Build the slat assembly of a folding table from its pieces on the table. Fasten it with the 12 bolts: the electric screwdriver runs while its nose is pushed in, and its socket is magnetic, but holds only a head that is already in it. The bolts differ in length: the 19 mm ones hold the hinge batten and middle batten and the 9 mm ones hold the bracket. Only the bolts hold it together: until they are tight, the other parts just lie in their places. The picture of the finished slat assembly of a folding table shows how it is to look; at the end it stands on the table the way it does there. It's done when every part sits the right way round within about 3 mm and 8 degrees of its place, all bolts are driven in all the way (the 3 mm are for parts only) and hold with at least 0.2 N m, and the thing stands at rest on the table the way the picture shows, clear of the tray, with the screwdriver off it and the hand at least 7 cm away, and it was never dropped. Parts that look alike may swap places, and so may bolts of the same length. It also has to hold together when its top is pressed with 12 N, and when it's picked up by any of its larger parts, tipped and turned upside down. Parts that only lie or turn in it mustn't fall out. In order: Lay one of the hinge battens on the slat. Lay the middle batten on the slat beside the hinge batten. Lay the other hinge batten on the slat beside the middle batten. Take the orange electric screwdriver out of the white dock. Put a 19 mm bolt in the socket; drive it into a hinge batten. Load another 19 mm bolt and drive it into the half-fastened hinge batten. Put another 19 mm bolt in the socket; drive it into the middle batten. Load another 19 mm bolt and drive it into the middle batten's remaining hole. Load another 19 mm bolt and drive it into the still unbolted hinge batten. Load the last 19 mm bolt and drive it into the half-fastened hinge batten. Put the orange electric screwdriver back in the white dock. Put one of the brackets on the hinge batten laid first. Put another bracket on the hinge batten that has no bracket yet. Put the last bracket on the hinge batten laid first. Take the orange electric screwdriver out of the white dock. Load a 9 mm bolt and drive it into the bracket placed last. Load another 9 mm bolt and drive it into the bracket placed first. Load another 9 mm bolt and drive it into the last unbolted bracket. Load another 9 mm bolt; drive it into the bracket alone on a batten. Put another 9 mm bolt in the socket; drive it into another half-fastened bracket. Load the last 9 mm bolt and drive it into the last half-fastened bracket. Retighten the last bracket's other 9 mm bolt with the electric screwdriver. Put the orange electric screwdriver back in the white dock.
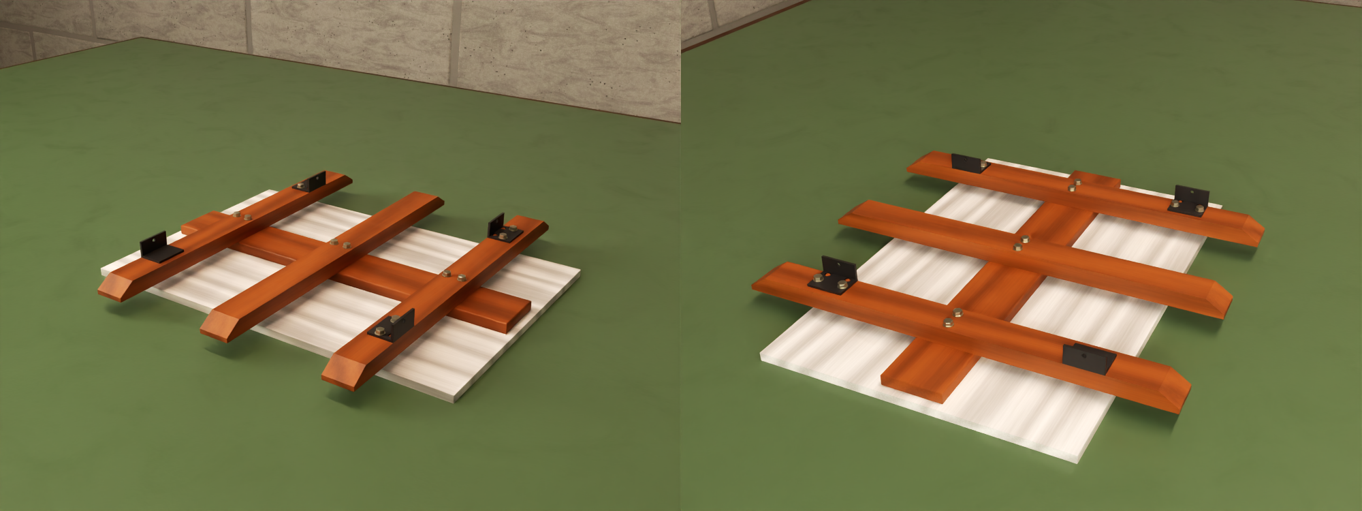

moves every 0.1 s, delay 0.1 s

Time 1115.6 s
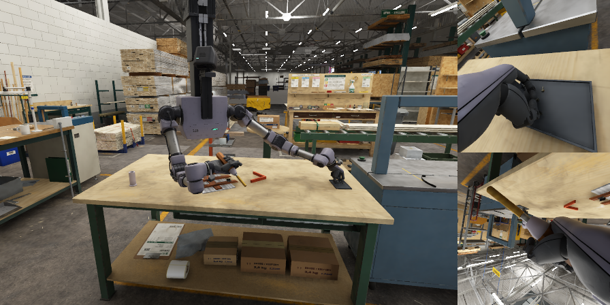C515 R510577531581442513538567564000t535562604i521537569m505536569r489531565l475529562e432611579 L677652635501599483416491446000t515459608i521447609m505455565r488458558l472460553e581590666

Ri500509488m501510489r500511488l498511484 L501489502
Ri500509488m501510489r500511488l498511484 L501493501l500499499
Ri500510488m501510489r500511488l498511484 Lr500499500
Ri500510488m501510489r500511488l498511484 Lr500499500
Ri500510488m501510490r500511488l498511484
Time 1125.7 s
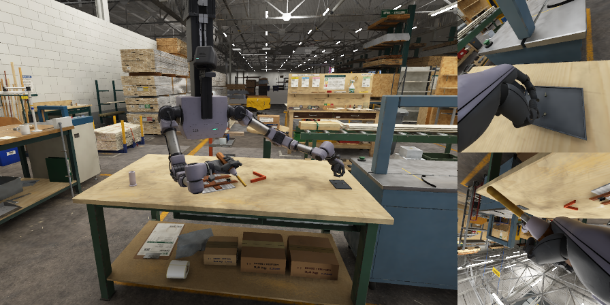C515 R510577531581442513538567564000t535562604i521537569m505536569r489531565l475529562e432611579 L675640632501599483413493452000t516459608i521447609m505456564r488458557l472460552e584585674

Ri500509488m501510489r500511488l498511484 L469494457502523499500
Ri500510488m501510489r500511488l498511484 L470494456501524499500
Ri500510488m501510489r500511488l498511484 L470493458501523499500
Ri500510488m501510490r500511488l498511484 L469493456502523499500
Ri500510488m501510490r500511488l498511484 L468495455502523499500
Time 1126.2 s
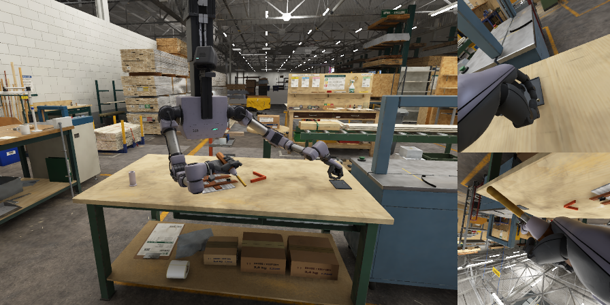C515 R510577531581442513538567564000t535562604i521537569m505536569r489531565l475529562e432611579 L658636609497599488400497493000t516459608i521447609m505456564r488458557l472460552e581589677

Ri500509488m501510490r500511488l498511484 L468495455501523498500
Ri500509488m501510489r500511488l498511484 L468495457501522498500
Ri500510488m501510489r500511488l498511484 L468495456502523498500
Ri500510488m501510489r500511488l498511484 L469495455502523499500
Ri500510488m501510489r500511488l498511484 L470495455502523499500
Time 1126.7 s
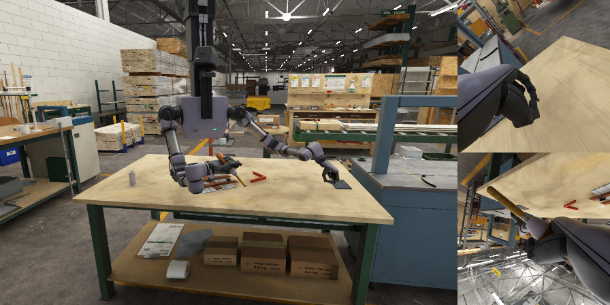C515 R510577531581442513538567564000t535562604i521537569m505536569r489531565l475529562e432611579 L643634589497600492404499529000t516459608i521447609m505456564r488458557l472460552e575597669

Ri500509488m501510489r500511488l498511484 L471496457502522499500
Ri500510488m501510490r500511488l498511484 L470497458502522498500
Ri500510488m501510490r500511488l498511484 L468497456501523498500
Ri500510488m501510490r500511488l498511484 L466496456501523498500
Ri500509488m501510489r500511488l498511484 L466496456502523499500
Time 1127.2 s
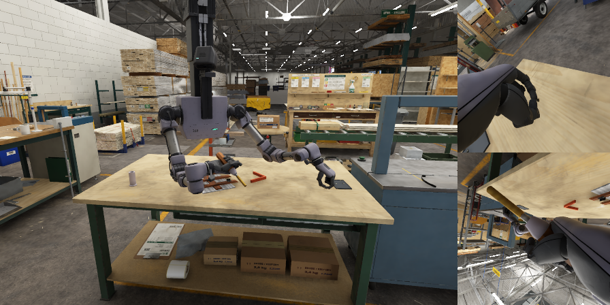C515 R510577531581442513538567564000t535562604i521537569m505536569r489531565l475529562e432611579 L628632567498600497423500564000t516459608i521447609m505456564r488458557l472460552e567605652

Ri500509488m501510489r500511488l498511484 L469497461502521499500
Ri500510488m501510489r500511488l498511484 L474498466501518499500
Ri500510488m501510489r500511488l498511484 L483498477501512499500
Ri500510488m501510490r500511488l498511484 L492499489
Ri500510488m501510490r500511488l498511484 L499500497500501500500
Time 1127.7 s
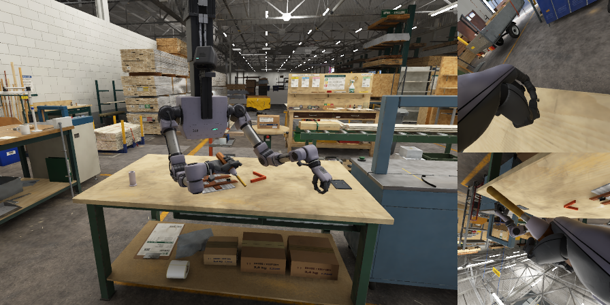C515 R510577531581442513538567564000t535562604i521537569m505535569r489531564l475529562e432611579 L615631550500600501445499584000t516459608i521447609m505456564r488458557l472460552e559607635

Ri500510488m501510490r500511488l498511484
Ri500509488m501510489r500511488l498511484 L500500500
Ri500509488m501510489r500511488l498511484
Ri500510488m501510489r500511488l498511484
R500496500i500510488m501510489r500511488l498511484 L500497501
R500490500i500510488m501510490r500511488l498511484e500492500 L500491500e501492501
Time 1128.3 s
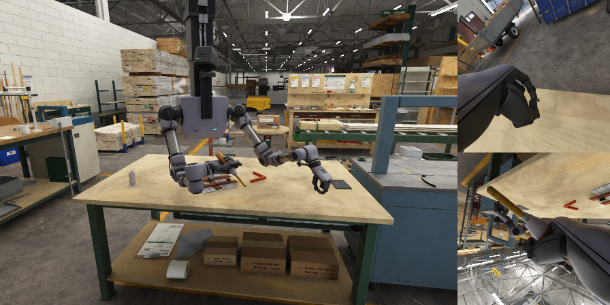C515 R510577531581442513538567564000t535562604i521537569m505536569r489531564l475529562e432611579 L615631550499600500446499584000t516459608i521447609m505456564r488458557l472460552e559607634

R500483500i500510488m501510490r500511488l498511484e500484500 L500484500e500484500
R501477499i500510488m501510490r500511488l498511484e500476500 L501477499e500477500
R501474499i500509488m501510489r500511488l498511484e500473500 L500474499e500474500
R501469500i500509488m501510489r500511488l498511484e500469500 L500470500e500469500
R500465500i500510488m501510489r500511488l498511484e500464501 L500467500e499465501
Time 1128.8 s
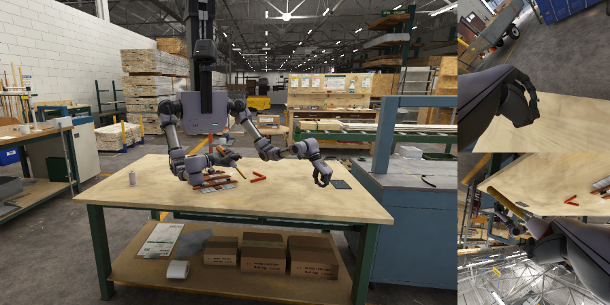C515 R510567531581442513538567564000t535562604i521537569m505536569r489531564l475529562e432603578 L615620550499600500446499584000t516459608i521447609m505456564r488458557l472460552e559599634

R500463500i500510488m501510489r500511488l498511484e499460501 L501464500e499460501
R500461500i500510488m501510490r500511488l498511484e498455502 L500462499e498455501
R501464500i500510488m501510490r500511488l498511484e498452505 L500464499e496452502
R500464500i500510488m501510490r500511488l498511484e497449506 L500464500e495450503
R500468500i500509488m501510489r500511488l498511484e496449507 L500468501e493450505
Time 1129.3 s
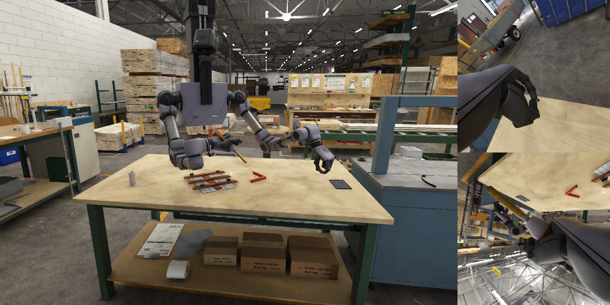C515 R510548531581442513538567564000t535562604i521537569m505536569r489531565l475529562e433589577 L615602550499600500446499584000t516459608i521447609m505456564r488458557l472460552e560585633

R500473500i500509488m501510489r500511488l498511484e495451509 L500474500e492452506
R500478500i500510488m501510489r500511488l498511484e495454510 L499479500e491455506
R500483500i500510488m501510489r500511488l498511484e495459510 L500484500e491460506
R500491500i500510488m501510490r500511488l498511484e495467510 L500492500e491468506
Ri500510488m501510490r500511488l498511484e496476508 Le492477505
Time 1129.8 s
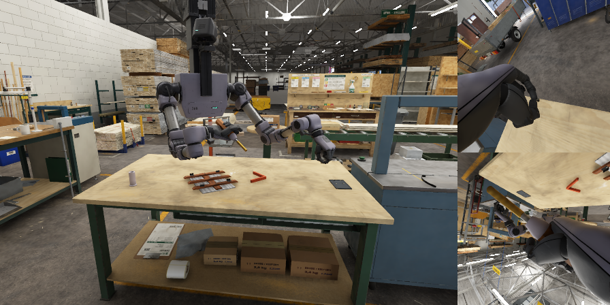C515 R510537531581442513538567564000t535562604i521537569m505535569r489531564l475529562e433577577 L615590550499600500446499584000t516459608i521447609m505456564r488458557l472460552e561572633

Ri500510488m501510490r500511488l498511484e497484506 L499500500e494485504
Ri500509488m501510489r500511488l498511484
Ri500509488m501510489r500511488l498511484
Ri500510488m501510489r500511488l498511484
Ri500510488m501510489r500511488l498511484
